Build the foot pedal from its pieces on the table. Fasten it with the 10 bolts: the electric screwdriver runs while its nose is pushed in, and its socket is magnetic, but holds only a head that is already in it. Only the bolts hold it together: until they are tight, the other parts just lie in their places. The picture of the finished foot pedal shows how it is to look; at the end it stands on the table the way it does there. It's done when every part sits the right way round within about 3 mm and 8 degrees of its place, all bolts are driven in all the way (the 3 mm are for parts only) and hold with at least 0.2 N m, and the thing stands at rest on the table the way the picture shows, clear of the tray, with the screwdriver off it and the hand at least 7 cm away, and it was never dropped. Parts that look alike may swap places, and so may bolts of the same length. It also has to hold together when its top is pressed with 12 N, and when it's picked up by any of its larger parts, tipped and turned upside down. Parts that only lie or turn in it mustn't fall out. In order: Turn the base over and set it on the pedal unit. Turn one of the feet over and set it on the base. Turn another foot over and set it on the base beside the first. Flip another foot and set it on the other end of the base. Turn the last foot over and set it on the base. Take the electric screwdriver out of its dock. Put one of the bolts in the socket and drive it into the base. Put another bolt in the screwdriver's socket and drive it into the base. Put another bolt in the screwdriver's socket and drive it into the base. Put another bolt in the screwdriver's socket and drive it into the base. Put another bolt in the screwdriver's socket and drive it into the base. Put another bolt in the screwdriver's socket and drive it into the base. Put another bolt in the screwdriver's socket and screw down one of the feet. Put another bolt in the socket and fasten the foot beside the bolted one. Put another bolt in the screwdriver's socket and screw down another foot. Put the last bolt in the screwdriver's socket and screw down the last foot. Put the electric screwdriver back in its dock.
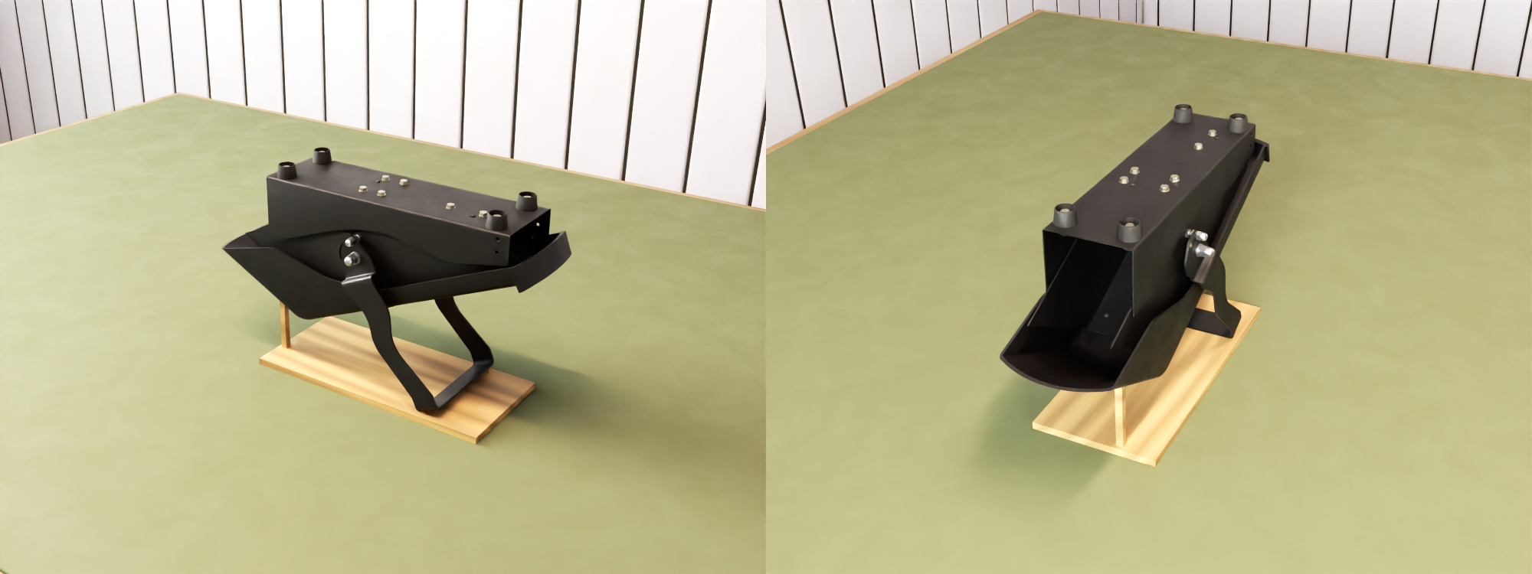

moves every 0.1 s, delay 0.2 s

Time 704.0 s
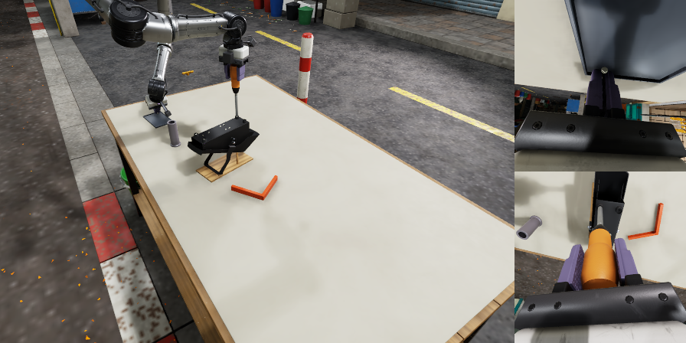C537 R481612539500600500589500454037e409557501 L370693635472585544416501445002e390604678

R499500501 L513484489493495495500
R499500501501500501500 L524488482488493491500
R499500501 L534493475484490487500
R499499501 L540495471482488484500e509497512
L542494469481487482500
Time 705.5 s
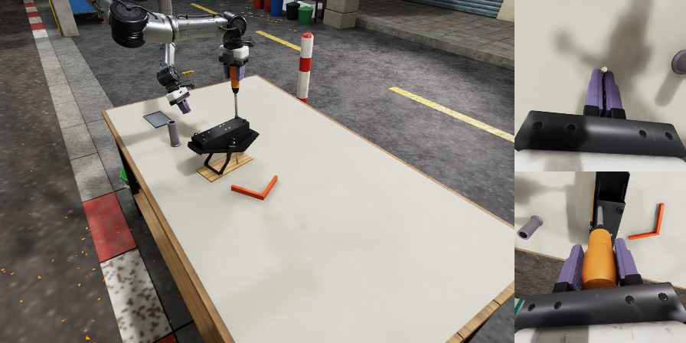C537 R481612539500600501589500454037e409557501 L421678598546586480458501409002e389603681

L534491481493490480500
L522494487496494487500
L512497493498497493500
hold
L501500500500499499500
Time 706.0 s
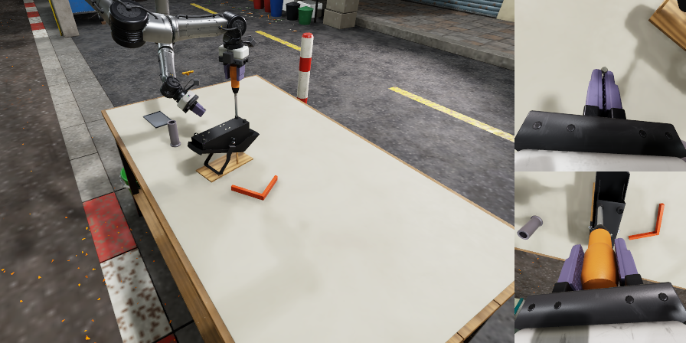C537 R481612539500600501589500454037e409558501 L441674586579559481477500403002e388606665

hold
hold
hold
hold
hold
hold
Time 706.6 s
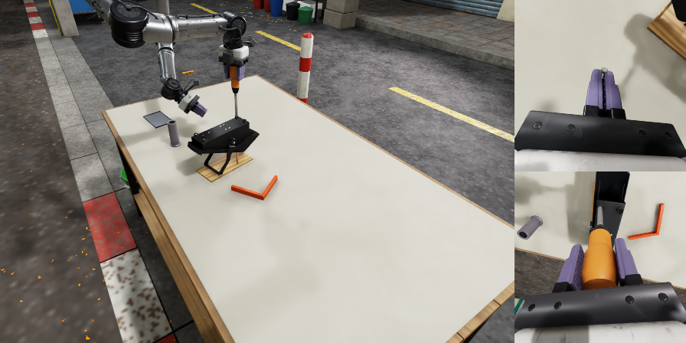C537 R481612539500600501589500454037e409558501 L442674586580557482478500402002e389606664

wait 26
R500501500
R500502500
R500503500
R499504501
R499505501
hold
hold
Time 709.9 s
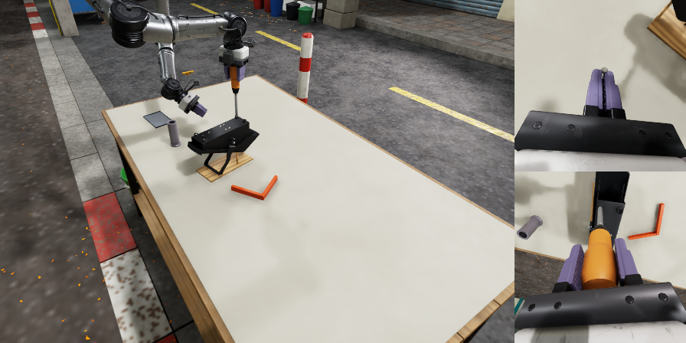C537 R481613539500600500589500454037e409558501 L442674586580557482478500402002e389606664

hold
R499504501
hold
hold
hold
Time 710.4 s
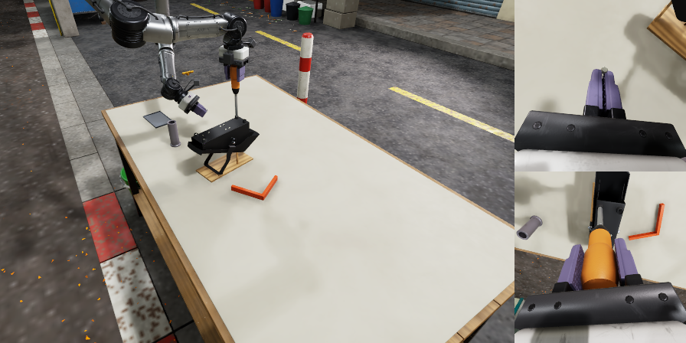C537 R481613539500600500589500454037e409558502 L442674586580557482478500402002e389606664

R499504501
hold
R499504501
hold
R499504501
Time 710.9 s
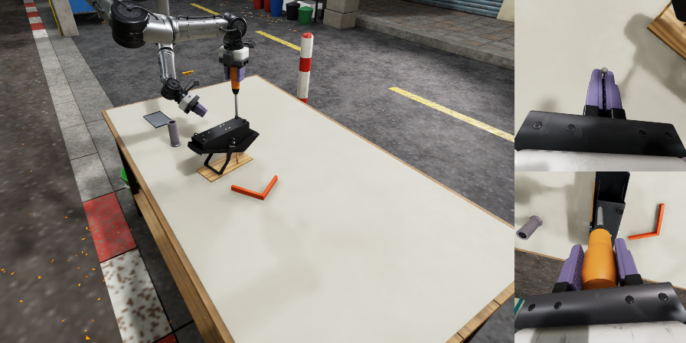C537 R481613539500600500589500454037e409558502 L442673586580557482478500402002e389606664

hold
hold
R499504501
R499504500
Re500499499
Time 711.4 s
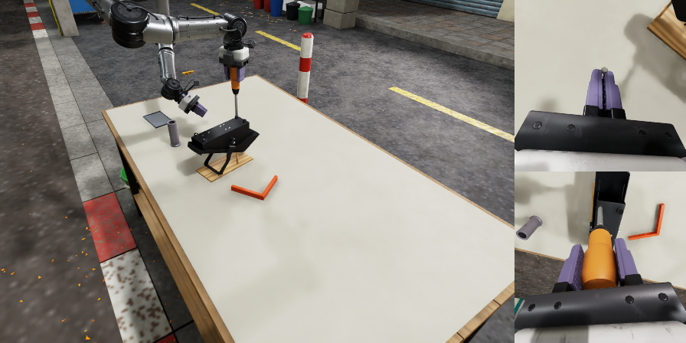C537 R481613539500600500589500454037e409558502 L442673586580557482478500402002e389606664

R499504500
hold
hold
hold
hold
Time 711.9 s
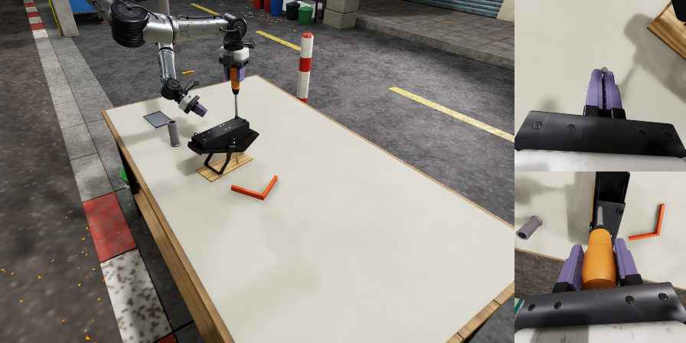C537 R481613539500600501589500454037e409557501 L442674586580557482478500402002e389606664

R499504500
hold
R499504501
R499504501
hold
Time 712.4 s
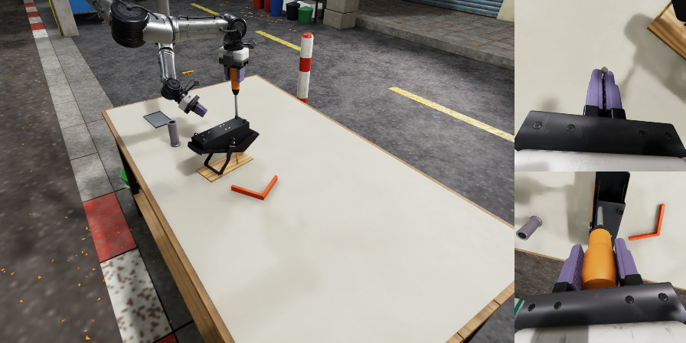C537 R481614539500600501589500454037e409557501 L442673586580557482478500402002e389606664

R499504500
hold
hold
R499504501
hold
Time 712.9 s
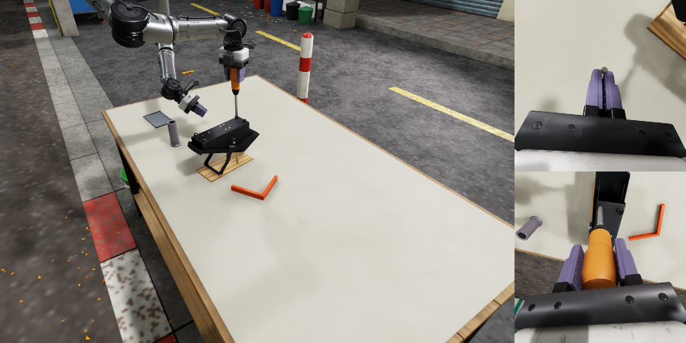C537 R481614539500600501589500454037e409558501 L442673586580557482478500402002e389606664

hold
hold
hold
hold
hold
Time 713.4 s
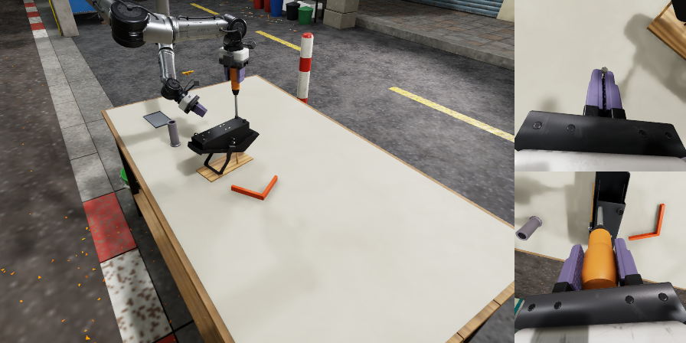C537 R481614539500600501589500454037e409558502 L442673586580557482478500402002e389606664

hold
hold
hold
hold
R499502501
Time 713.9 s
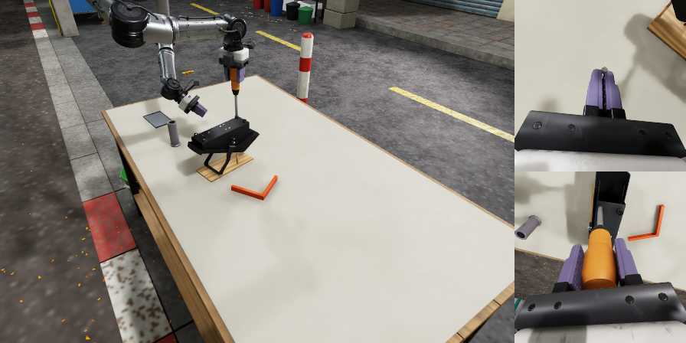C537 R481614539500600501589500455037e409558501 L442673586580557482478500402002e389606664

R500500501
R500499501
hold
R499500501
hold
